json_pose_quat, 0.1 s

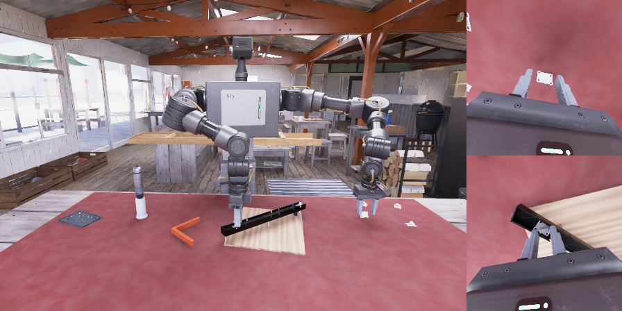R 517 -75 71, 0 0 -100, -95 32 0, 23. L 427 488 33, -11 8 -99, -12 -99 -6, 46. Base. Camera 1359 -188 527, -96 11 -24, 11 99 0
{"right": {"position": [0.517, -0.075, 0.071], "rotation": [0.001, 0.585, -0.811, 0.001], "gripper": 0.023}, "left": {"position": [0.427, 0.488, 0.033], "rotation": [0.034, -0.996, 0.058, 0.057], "gripper": 0.046}, "base": [0.000, 0.000, 0.000]}

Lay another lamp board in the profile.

{"left": {"position": [0.425, 0.489, 0.021], "rotation": [0.034, -0.996, 0.051, 0.058]}}
